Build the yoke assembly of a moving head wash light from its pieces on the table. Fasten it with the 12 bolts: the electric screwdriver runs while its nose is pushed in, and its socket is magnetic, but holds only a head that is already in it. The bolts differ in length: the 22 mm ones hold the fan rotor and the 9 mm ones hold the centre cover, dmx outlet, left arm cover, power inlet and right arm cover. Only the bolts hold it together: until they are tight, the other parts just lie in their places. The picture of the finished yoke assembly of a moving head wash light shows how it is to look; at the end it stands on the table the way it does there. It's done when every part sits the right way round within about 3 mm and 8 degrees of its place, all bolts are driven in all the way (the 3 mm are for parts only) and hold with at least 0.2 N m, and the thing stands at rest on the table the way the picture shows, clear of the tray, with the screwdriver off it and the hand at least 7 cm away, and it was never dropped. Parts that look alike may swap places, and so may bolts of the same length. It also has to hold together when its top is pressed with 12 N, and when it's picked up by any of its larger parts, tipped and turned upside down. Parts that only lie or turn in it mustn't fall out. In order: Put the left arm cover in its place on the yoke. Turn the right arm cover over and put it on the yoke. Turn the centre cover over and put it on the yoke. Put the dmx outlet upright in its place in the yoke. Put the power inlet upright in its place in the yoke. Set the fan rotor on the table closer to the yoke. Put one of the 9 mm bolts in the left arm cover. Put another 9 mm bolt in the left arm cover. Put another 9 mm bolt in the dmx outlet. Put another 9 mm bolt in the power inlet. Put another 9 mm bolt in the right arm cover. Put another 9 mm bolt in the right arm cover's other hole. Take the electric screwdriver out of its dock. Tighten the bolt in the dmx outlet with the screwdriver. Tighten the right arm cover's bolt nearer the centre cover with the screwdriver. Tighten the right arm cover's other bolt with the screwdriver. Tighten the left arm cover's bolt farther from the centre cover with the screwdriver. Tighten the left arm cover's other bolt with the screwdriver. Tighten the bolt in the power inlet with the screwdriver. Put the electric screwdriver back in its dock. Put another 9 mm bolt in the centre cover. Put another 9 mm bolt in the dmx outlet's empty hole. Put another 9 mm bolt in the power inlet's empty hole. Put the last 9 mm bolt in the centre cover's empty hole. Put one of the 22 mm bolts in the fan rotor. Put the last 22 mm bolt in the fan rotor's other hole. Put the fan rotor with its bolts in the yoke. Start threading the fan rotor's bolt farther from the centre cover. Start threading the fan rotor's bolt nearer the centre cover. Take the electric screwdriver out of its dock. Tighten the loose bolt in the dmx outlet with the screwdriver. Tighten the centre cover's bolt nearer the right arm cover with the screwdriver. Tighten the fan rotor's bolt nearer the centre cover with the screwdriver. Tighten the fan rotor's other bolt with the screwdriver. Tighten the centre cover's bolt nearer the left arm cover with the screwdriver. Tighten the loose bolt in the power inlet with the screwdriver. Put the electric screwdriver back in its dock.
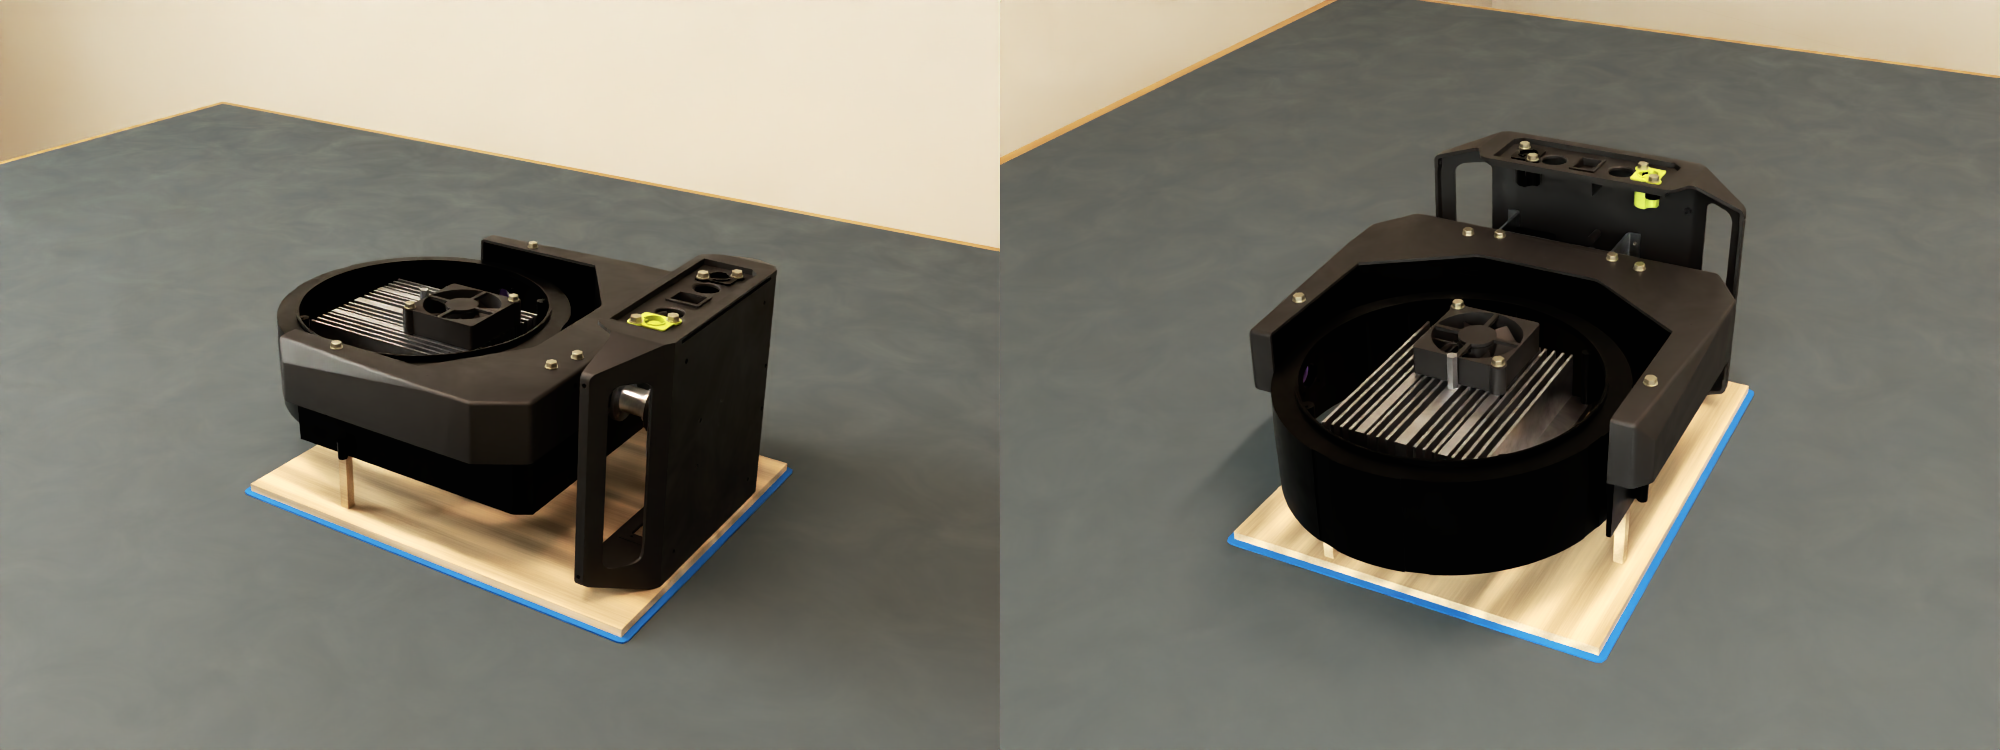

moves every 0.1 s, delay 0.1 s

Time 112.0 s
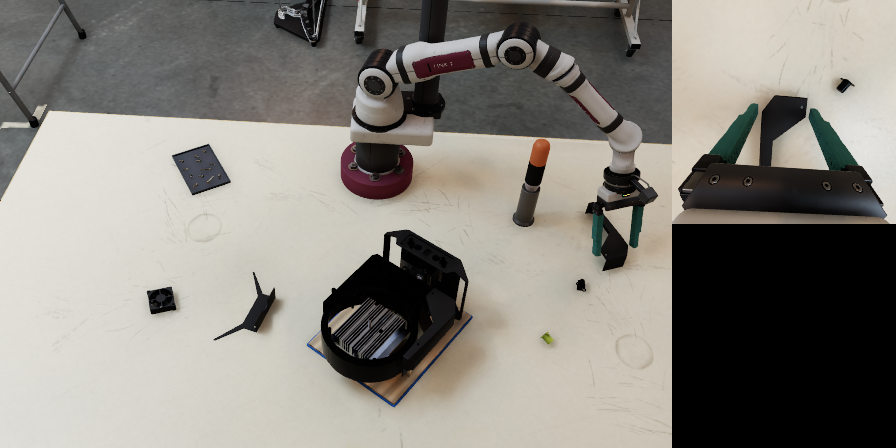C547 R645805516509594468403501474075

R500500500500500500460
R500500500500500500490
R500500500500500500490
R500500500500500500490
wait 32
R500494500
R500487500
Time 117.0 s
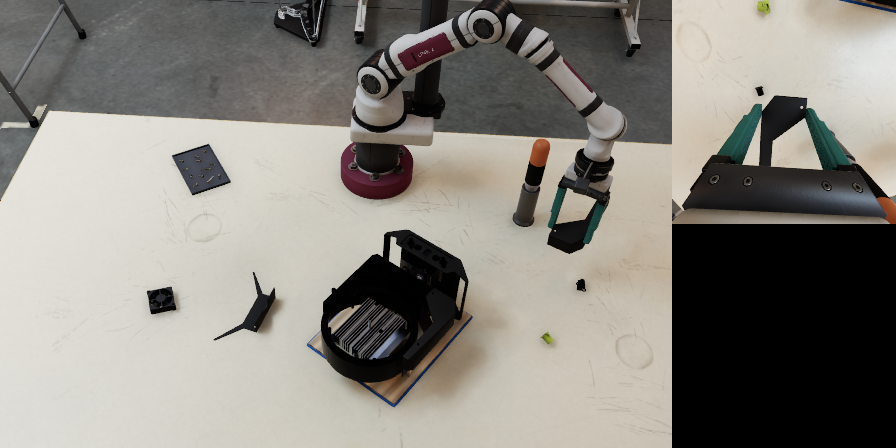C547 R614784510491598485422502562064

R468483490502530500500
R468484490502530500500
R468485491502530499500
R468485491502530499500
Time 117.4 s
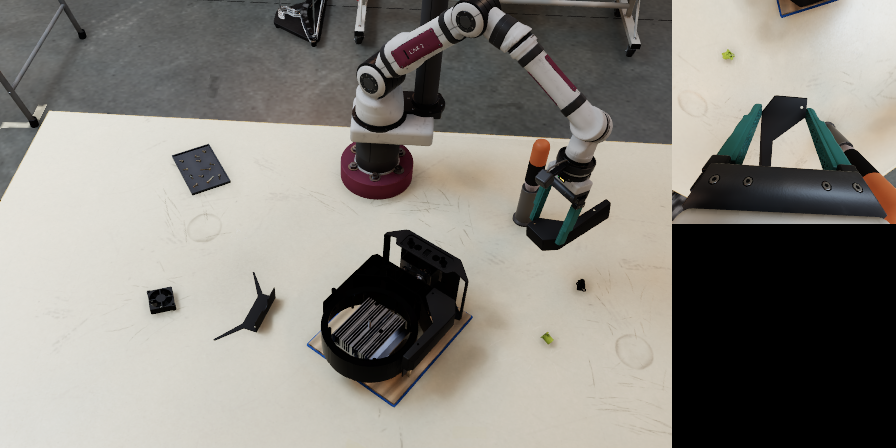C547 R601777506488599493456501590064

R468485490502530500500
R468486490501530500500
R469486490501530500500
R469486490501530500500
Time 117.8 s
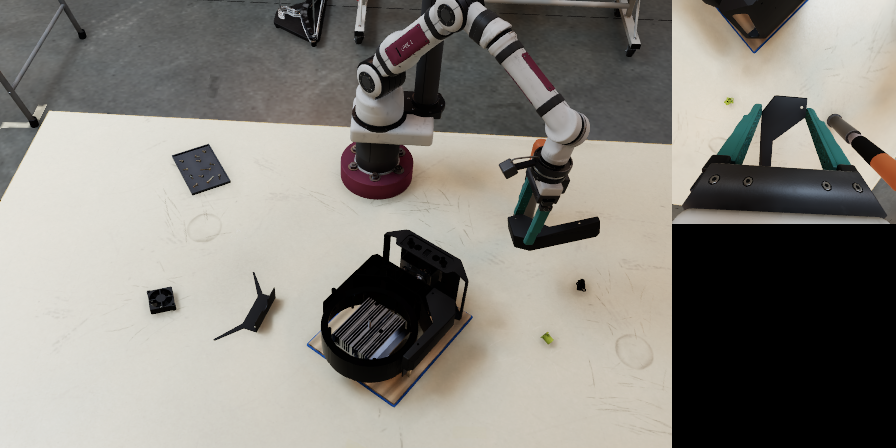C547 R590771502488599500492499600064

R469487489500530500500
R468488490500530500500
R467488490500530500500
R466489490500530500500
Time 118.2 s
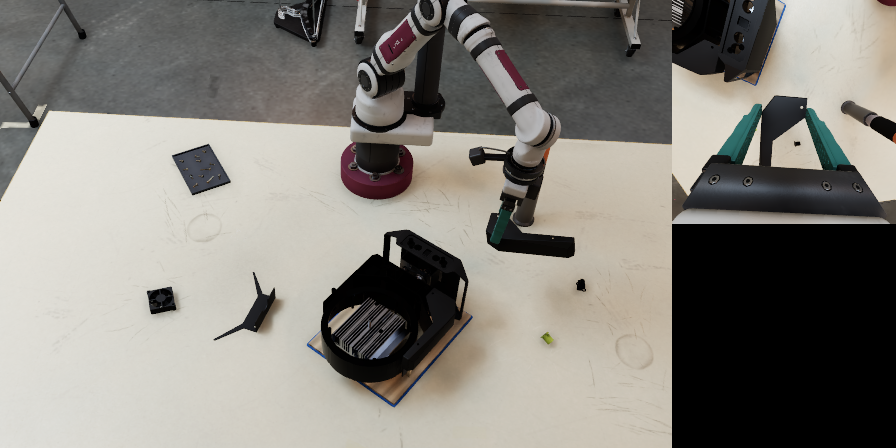C547 R576765497492599506540498591064

R465490490500529500500
R465491490500529500500
R464491491500530500500
R464493491500530500500
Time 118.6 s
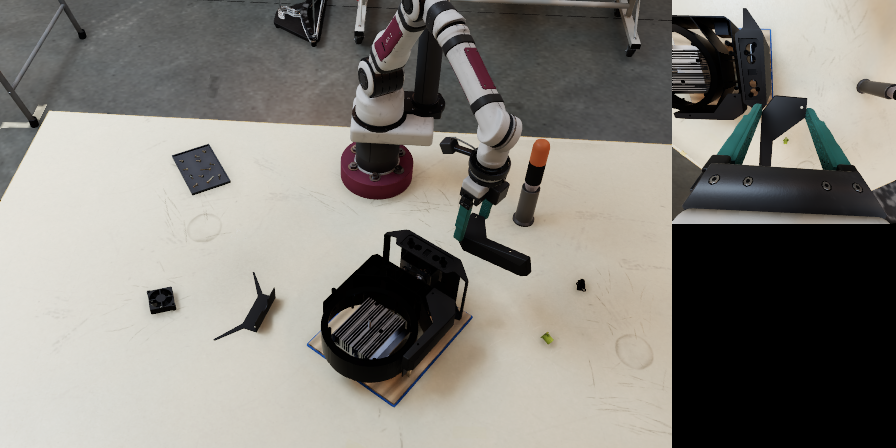C547 R562760493496600508575497566064

R464494491500530500500
R464495493500530501500
R464497494501529501500
R463500494501529500500
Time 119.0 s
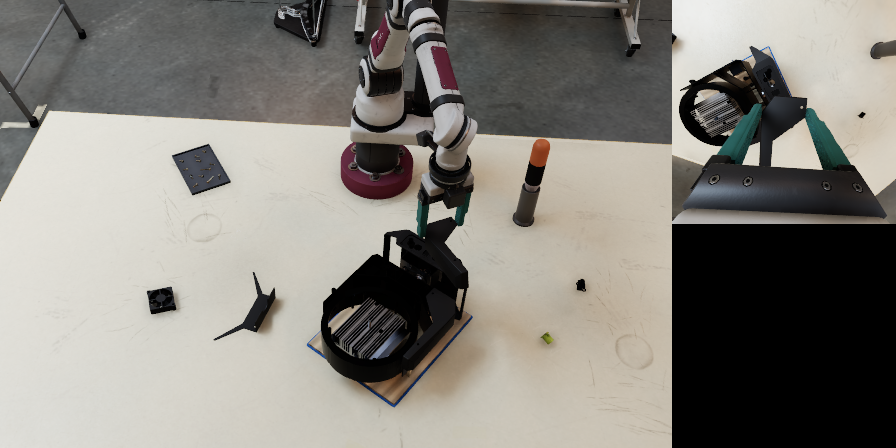C547 R547757489501600509596496527064

R463503495502530500500
R465505498503530500500
R467508501504529500500
R469513504505528500500
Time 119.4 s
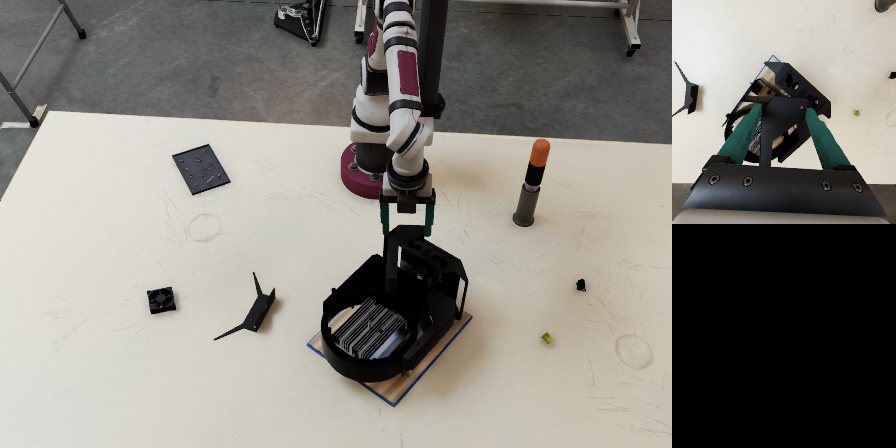C547 R532758486506599511599495484064

R475519508507528499500
R482525512509527499500
R490527512509521499500
R496526509507513499500
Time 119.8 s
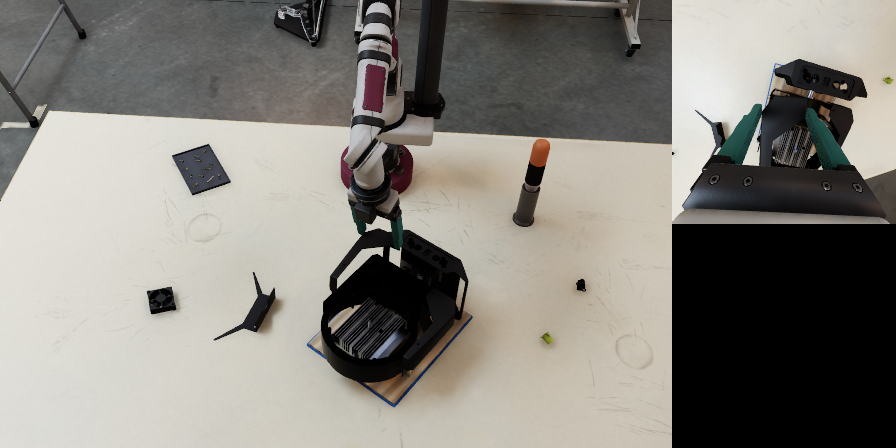C547 R521766489514598517583498445064

R500521505503506499500
R501515502
R501509501
R500503500500500500500
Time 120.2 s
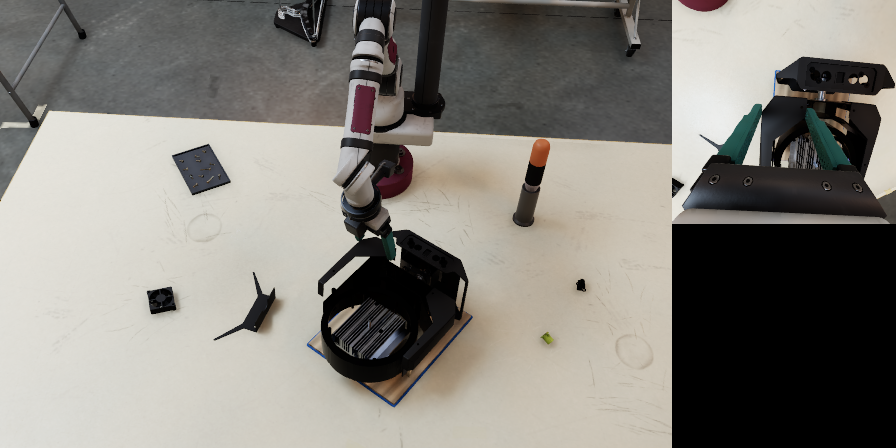C547 R520775491517596521576501435064

hold
hold
R500500500
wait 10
R500502500
R501503500
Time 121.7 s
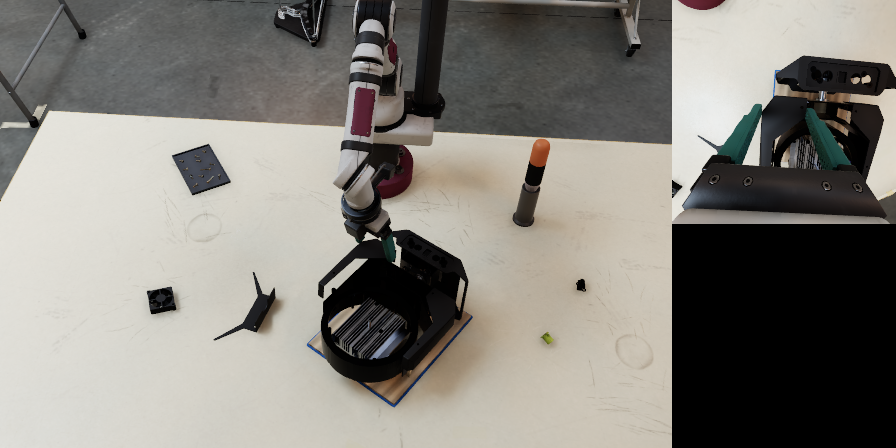C547 R520776491518596521576501435064

R500504499
R500504499
R499503499501500499500
R499503499
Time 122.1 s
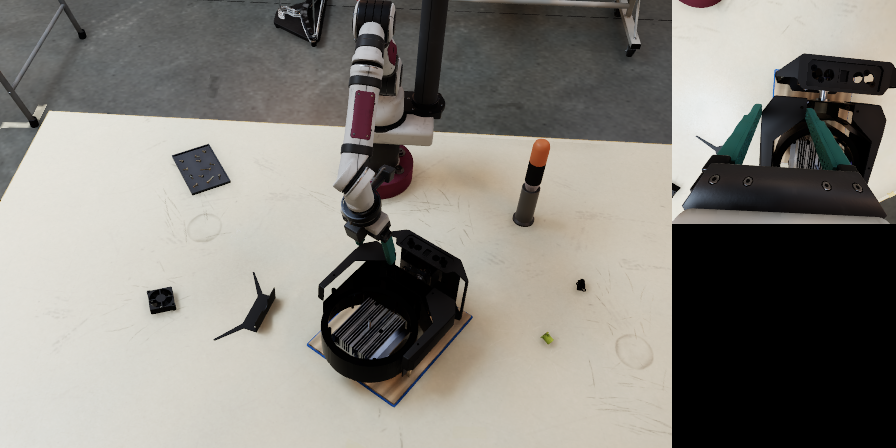C547 R520778491518596521576501435064

R499503499502500499500
R499503499502500498500
R500504500502500498500
R500505500
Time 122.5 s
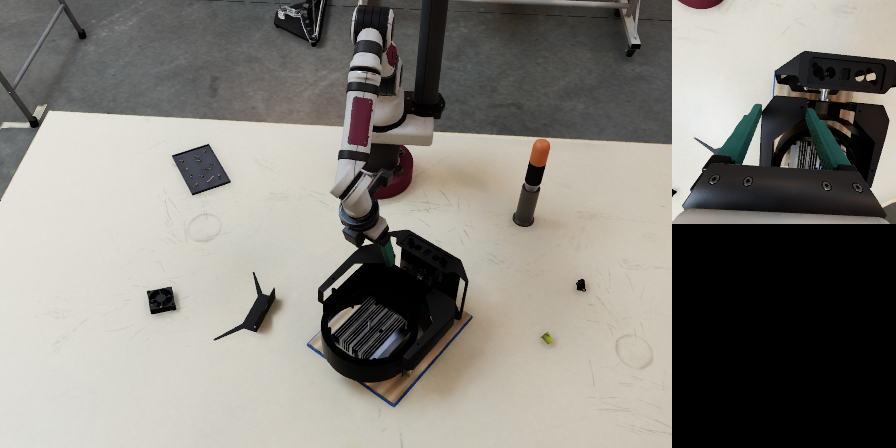C547 R520779491520595524576501435064

R500505500
R500505500
R500505500
R500506500
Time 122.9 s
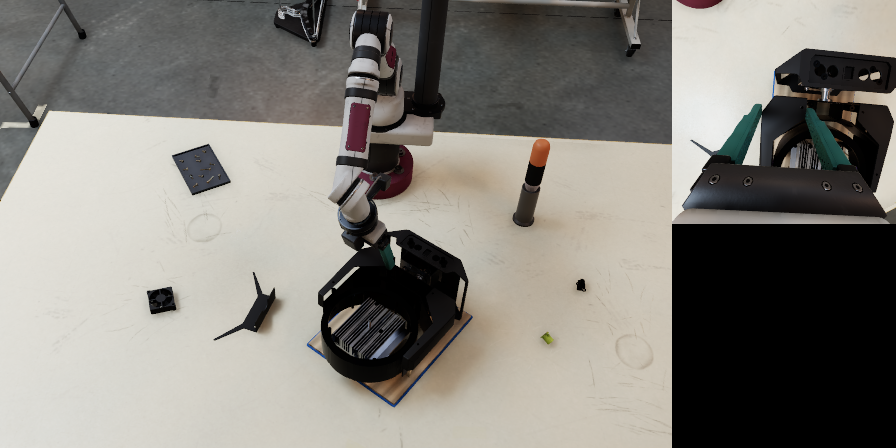C547 R520781491520595525576501435064

R500506500
R499505500
R500505500
R500505500
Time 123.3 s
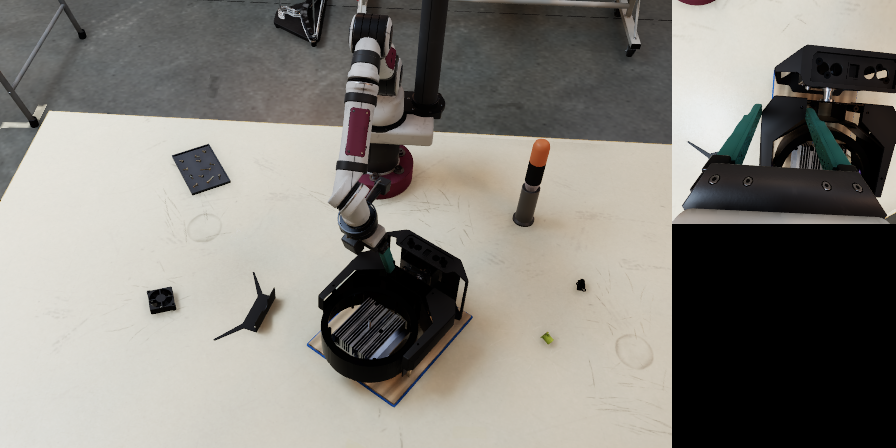C547 R520784491520595525576501435064

R500504500
R500503500
hold
hold
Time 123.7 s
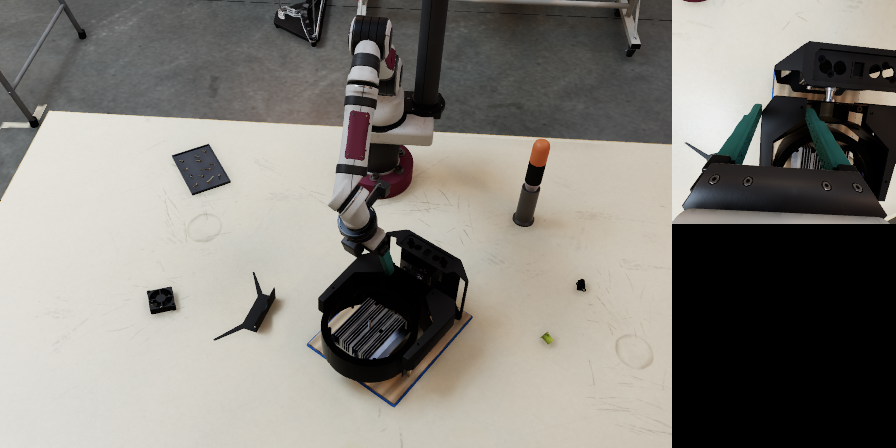C547 R520785491520595525576501435064

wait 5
R500501500501500500514
hold
R500501500500500500500
R500500500499500500491
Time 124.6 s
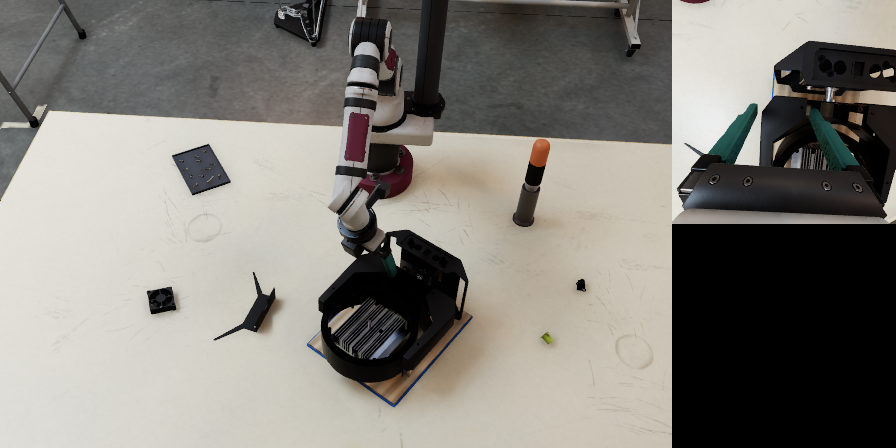C547 R520786491521594526576501435076

hold
hold
hold
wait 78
R500498499
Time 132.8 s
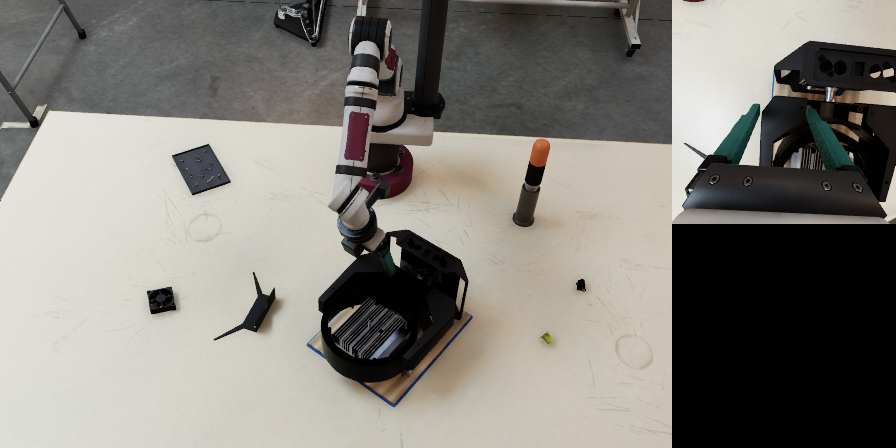C547 R520786491521595525576501435069

R499493498
R497488497
R496484496
R496483496501503499500
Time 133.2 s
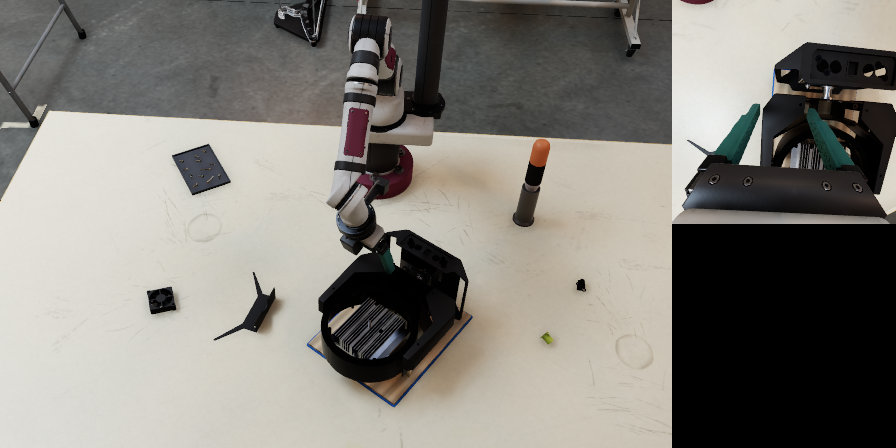C547 R519782490521595525576500435069

R497486499502509497500
R498490502503512496500
R499494503503511496500
R499497502502508497500
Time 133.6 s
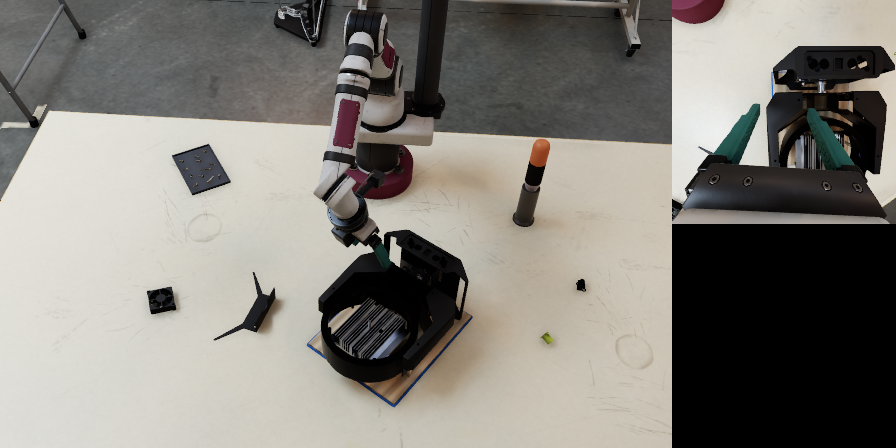C547 R517777489528593525567500426069

hold
R500500501501501500500
hold
hold
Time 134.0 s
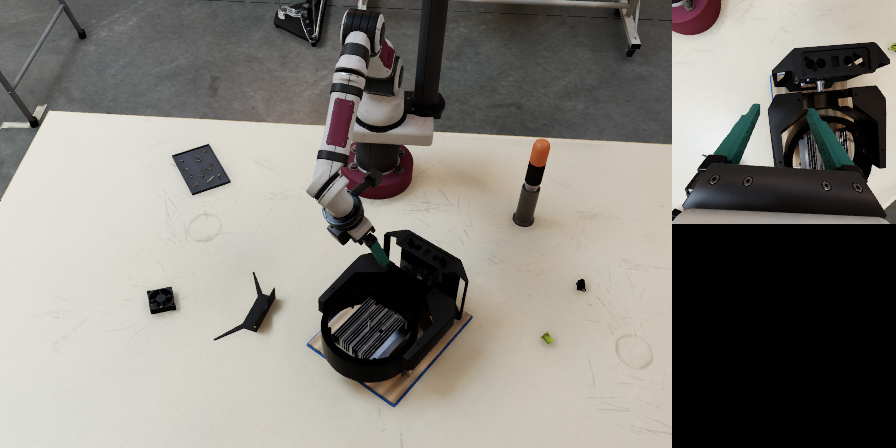C547 R517776490530592525563500422069

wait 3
R500499501501506498500
R499498503503513496500
R497496506507522493500
R497495507509529490500
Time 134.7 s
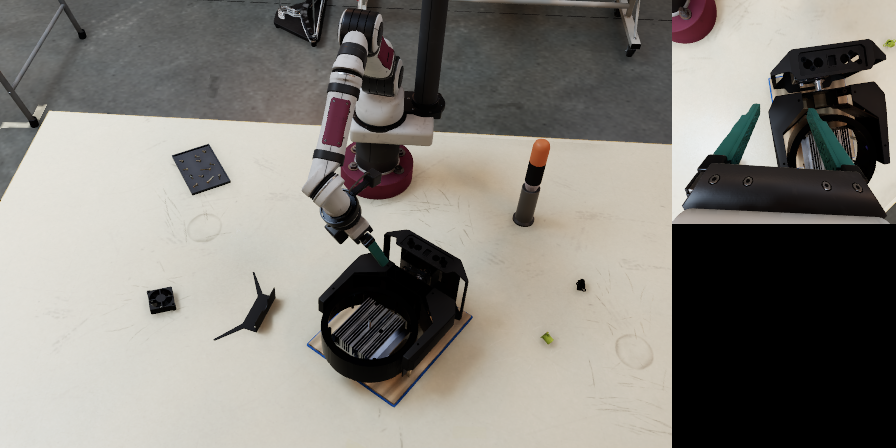C547 R517776490535591524556500417069

R496496506511533489500
R495496505513533489500
R493497505514533488500
R492497504514533488460
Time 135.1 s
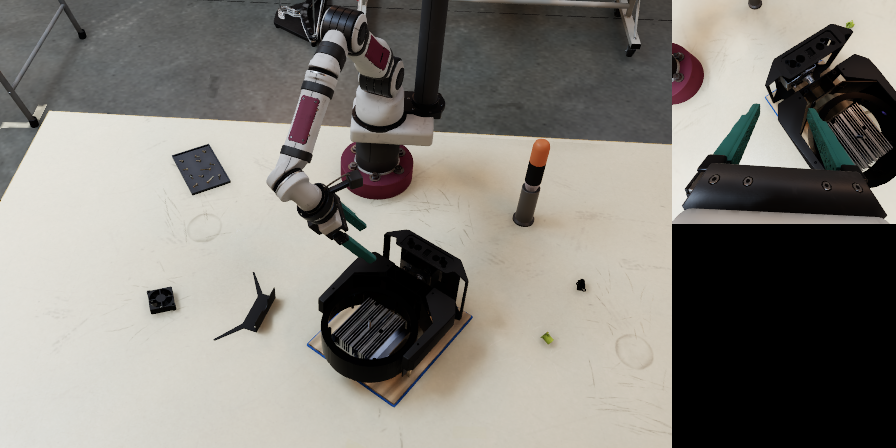C547 R515774493555582517519507402069

R491497502514533487460
R491497501515533487460
R490498500516532486460
R488499500516531486468
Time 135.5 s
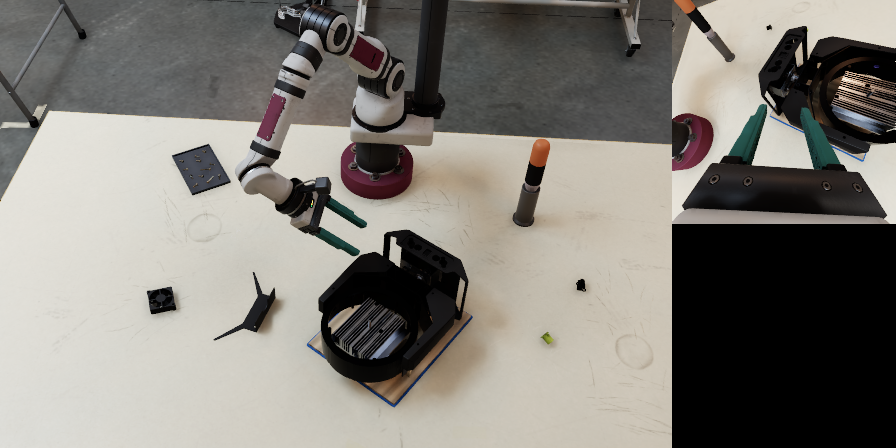C547 R510774494575566498470532410042

R487499499517530485500
R487500499517530484500
R487501499517529483500
R486502498518529483500
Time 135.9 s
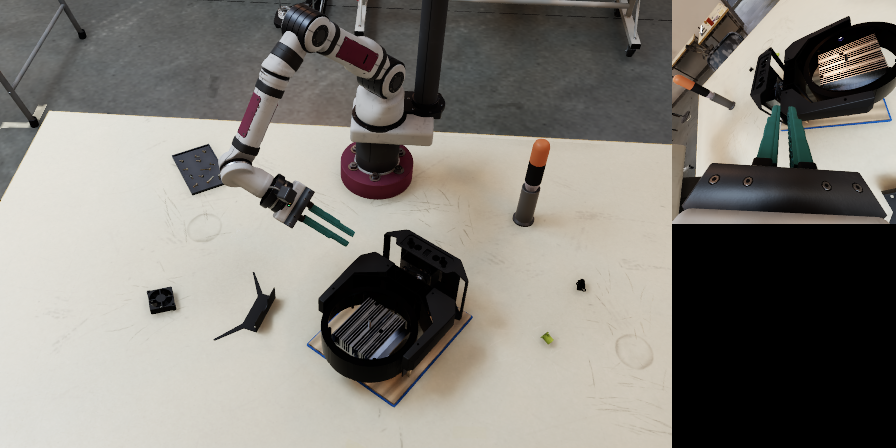C547 R504774495583551477446561442010

R486503498518529482500
R486504498518528481500
R485505497518528480500
R484506496519528480500
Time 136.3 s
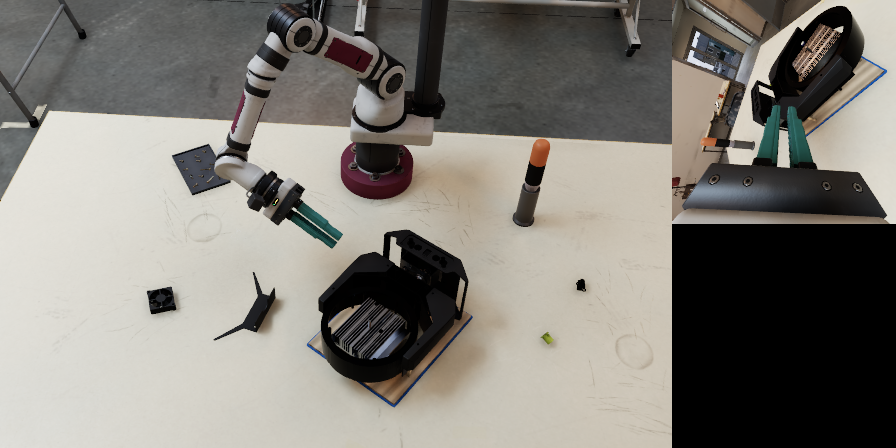C547 R498775495580538453450586486010

R485507495519527479500
R485509495518527478500
R485510495518527478500
R485511495518527478500
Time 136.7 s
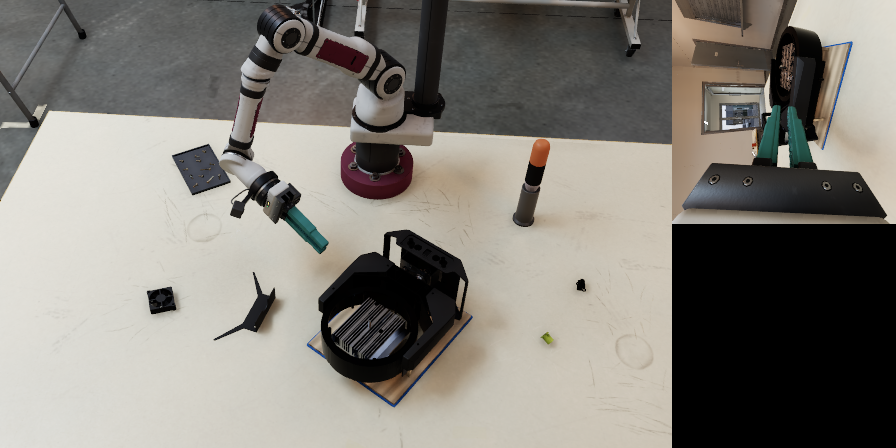C547 R493778494569532435477595522010

R486513494518527477500
R486515494517527477500
R486516495517527477500
R486516496517527478500
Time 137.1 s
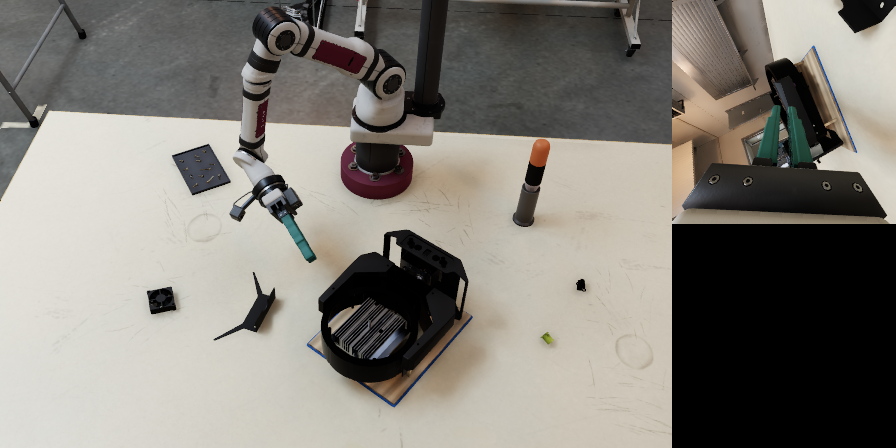C547 R488783492550531419523586547010

R486517497517527479500
R486518498517528479500
R486517501516529479500
R486517503515529480500
